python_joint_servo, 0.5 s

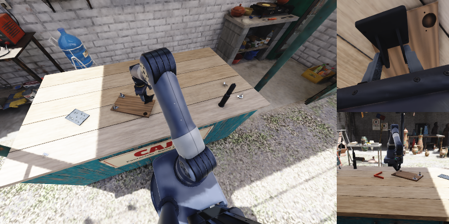R joints -14 52 66 -1 62 -45, 595 125 849, -1 -2 -100, -86 51 0, 43. Torso joints 455. Base. Camera 10 132 1469, 54 -18 -82, -31 -95 0
arm.servo_j([-0.239, 0.908, 1.153, -0.026, 1.088, -0.788])
arm.gripper.move(0.043)
torso.move(0.455)
base.move(0.000, 0.000, 0.000)

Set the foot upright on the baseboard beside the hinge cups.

arm.servo_j([-0.260, 0.916, 1.174, 0.327, 0.817, -0.966])
arm.gripper.move(0.033)
